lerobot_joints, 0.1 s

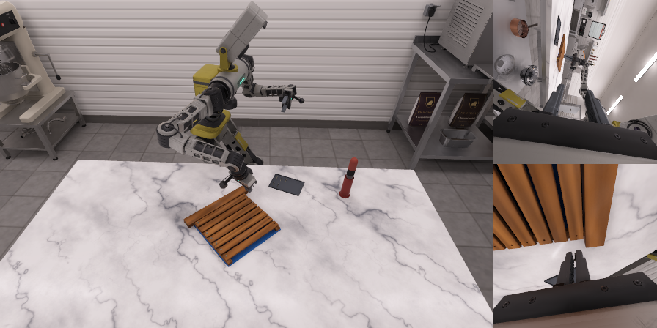R joints 98 107 -110 107 -77 71 113, 298 -466 65, 16 30 -94, -89 45 -1, 6. L joints -10 33 5 115 123 -81 -166, 309 142 139, 0 -100 1, 0 1 100, 40. Torso joints 339. Base. Camera 585 -1324 987, -25 72 -65, 95 31 -1
{"right_j1.pos": 98.3, "right_j2.pos": 107.1, "right_j3.pos": -109.7, "right_j4.pos": 106.8, "right_j5.pos": -77.4, "right_j6.pos": 70.7, "right_j7.pos": 112.6, "right_grip.pos": 6, "left_j1.pos": -9.6, "left_j2.pos": 33.0, "left_j3.pos": 5.2, "left_j4.pos": 115.0, "left_j5.pos": 122.6, "left_j6.pos": -80.8, "left_j7.pos": -165.9, "left_grip.pos": 37, "t1.pos": 338.9, "forward.pos": 0.0, "left.pos": 0.0, "turn_left.pos": 0.0}

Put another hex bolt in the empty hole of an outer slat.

{"right_j1.pos": 99.0, "right_j2.pos": 112.2, "right_j3.pos": -112.0, "right_j4.pos": 101.9, "right_j5.pos": -68.7, "right_j6.pos": 69.4, "right_j7.pos": 102.6, "right_grip.pos": 0, "left_j1.pos": -9.6, "left_j2.pos": 33.0, "left_j3.pos": 5.3, "left_j4.pos": 115.0, "left_j5.pos": 122.6, "left_j6.pos": -80.8, "left_j7.pos": -165.8, "left_grip.pos": 37, "t1.pos": 338.9, "forward.pos": 0.0, "left.pos": 0.0, "turn_left.pos": 0.0}
